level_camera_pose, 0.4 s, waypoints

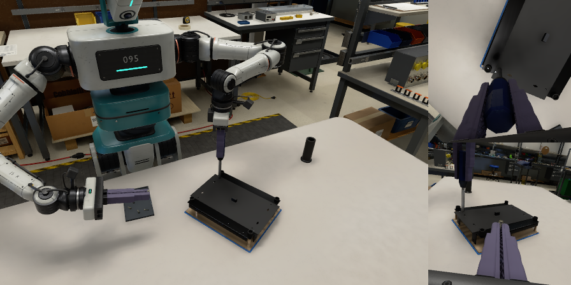R -192 628 634, 95 16 27, 27 0 -96, 2. L 35 605 831, 0 100 -1, -8 -1 -100, 29. Base. Camera 782, 1 57 82, 100 -2 0
R452657409595516527527500404002 L509651458500600499492499400029 B500500500

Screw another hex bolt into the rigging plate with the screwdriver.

R452656408595514527527500404000 L509653458500600500492500400000
